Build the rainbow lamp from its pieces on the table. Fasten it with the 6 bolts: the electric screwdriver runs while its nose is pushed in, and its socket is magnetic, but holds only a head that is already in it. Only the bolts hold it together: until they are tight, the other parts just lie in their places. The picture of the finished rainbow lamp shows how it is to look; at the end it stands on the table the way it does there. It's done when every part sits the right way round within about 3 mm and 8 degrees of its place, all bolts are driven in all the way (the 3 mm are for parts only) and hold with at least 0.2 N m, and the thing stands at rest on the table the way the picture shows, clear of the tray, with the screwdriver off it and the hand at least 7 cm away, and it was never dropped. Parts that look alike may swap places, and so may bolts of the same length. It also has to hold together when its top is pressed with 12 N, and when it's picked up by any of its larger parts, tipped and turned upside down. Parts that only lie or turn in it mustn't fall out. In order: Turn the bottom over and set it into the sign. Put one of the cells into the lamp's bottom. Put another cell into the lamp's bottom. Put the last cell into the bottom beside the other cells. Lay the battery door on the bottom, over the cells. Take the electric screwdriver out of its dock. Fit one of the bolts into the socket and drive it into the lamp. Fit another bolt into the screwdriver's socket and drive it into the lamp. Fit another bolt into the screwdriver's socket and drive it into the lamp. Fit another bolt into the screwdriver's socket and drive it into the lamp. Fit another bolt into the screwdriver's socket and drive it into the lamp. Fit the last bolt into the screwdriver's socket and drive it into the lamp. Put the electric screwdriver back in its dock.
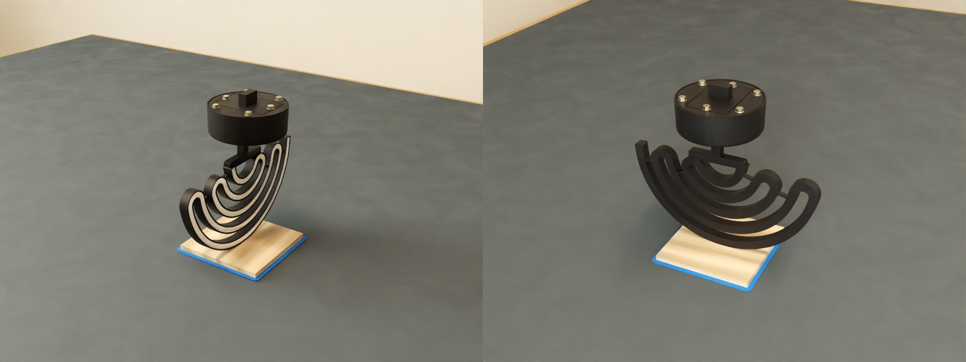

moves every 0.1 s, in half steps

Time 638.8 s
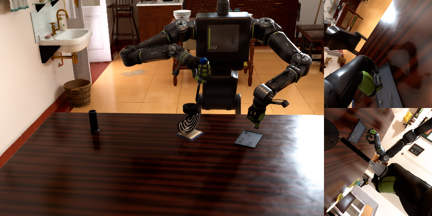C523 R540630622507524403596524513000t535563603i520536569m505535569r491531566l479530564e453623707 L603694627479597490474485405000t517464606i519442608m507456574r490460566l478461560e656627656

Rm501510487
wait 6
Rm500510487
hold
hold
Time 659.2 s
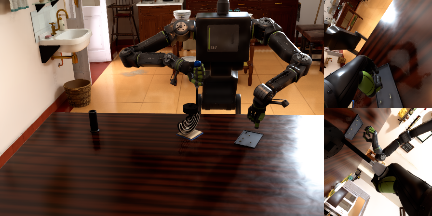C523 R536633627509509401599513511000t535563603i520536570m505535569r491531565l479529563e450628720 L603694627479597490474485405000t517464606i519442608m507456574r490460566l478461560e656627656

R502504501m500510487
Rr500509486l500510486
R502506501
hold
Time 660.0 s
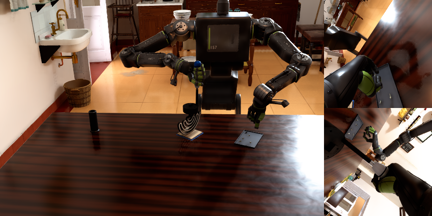C523 R536633627509509401599513511000t535563603i520536570m505535569r491531565l479530564e451628720 L603694627479597490474485405000t517464606i519442608m507456574r490460566l478461560e656627656

hold
hold
Rl499510485
Ri501508488m500510487
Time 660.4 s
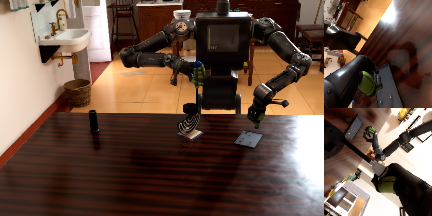C523 R536633627509509401599513511000t535563603i520536570m506535569r491531565l479530563e451628720 L603694627480597490474485405000t517464606i519442608m507456574r490460566l478461560e656627656

hold
R500506500
Rr499510487
hold
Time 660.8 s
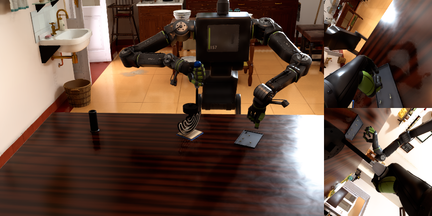C523 R536634627510509401599513511000t535563603i520537570m506536570r491531565l478530564e450628720 L603694627479597490474485405000t517464606i519442608m507456574r490460566l478461560e656627656

Rr499510488
Rl500509485
hold
R502504501
hold
Re493478493
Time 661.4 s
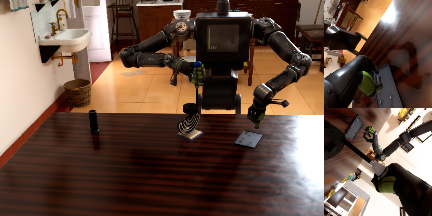C523 R536634627509509401599513511000t535563603i520537570m506536570r491531565l478530564e451628720 L603694627480597490474485405000t517464606i519442608m507456574r490460566l478461560e656627656

Rl500509484
Ri502508488
Rm500509486
Rr499510489
R502502501
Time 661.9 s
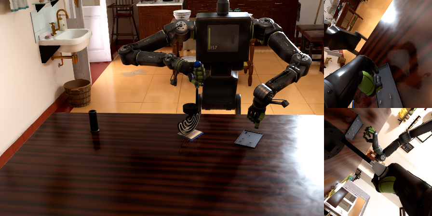C523 R536634627510509401599513511000t535563603i520537570m505536569r491531565l478530563e449624719 L603694627480597490474485405000t517464606i519442608m507456574r490460566l478461560e656627656

R502498501
R502498501499502502500
R506500499502502504500
R515504489509500508500
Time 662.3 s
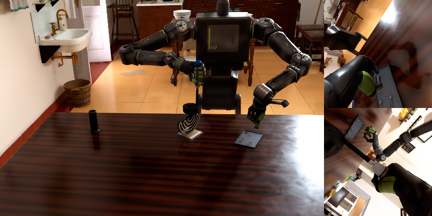C523 R537633627509511401598516510000t535563603i520537570m505535569r491531566l479529563e449623718 L603694627480597490474485405000t517464606i519442608m507456574r490460566l478461560e656627656

R522510479519500515500
R525514474522500520500i501508488e516472431
R527516475522500520500r499509487
R526518477522500520500
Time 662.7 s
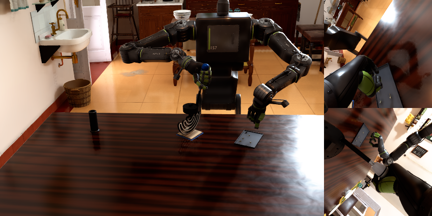C523 R542637621506529404595528515000t535563603i520537570m505535569r491531566l479530563e453618704 L603694627480597490474485405000t517464606i519442608m507456574r490460566l478461560e656627656

R526520477521500522500
R525522478522500520500
R521520480521500519500
R515506489512500514500
